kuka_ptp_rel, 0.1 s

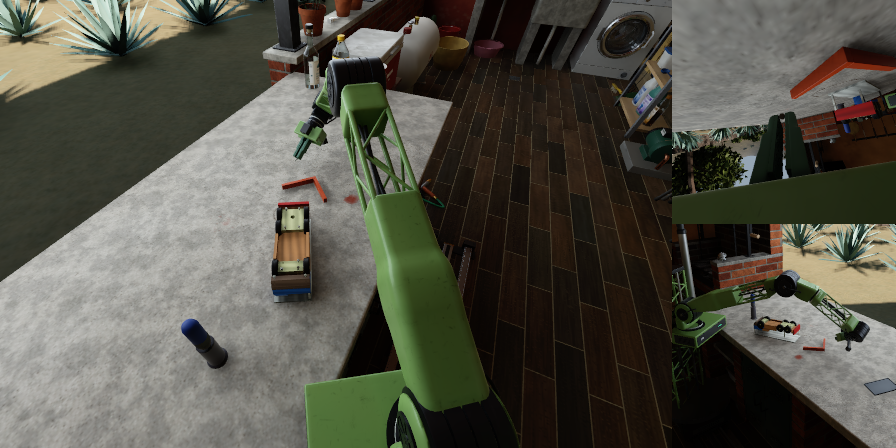R joints -4 66 59 38 97 37, 966 205 66, -60 57 -57, -69 -72 0, 6. Torso joints 580. Base. Head -8 48. Camera 18 184 739, 66 -9 -74, -14 -99 0

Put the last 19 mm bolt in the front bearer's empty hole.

PTP_REL {A1 0.00, A2 -0.19, A3 0.05, A4 0.02, A5 0.11, A6 0.08}
GRIP(6.0)
